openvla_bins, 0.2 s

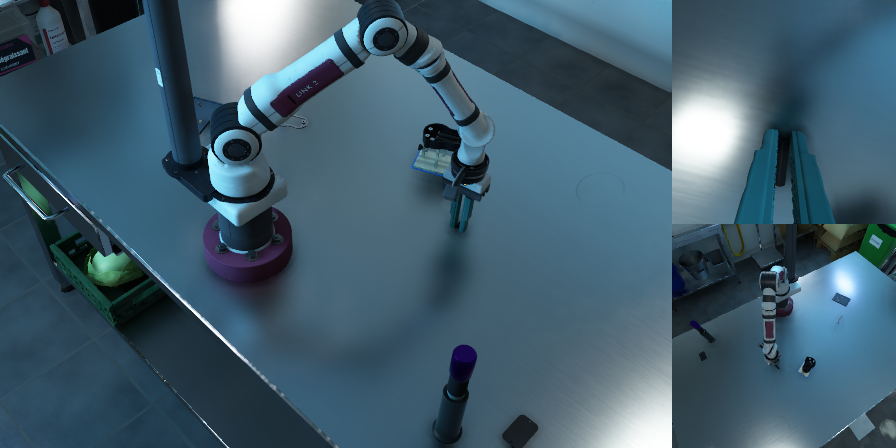R 244 -1 1498, -1 69 73, -82 -42 39, 10. Camera 1102, 1 -69 -73

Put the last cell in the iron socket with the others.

128 128 128 128 128 128 22
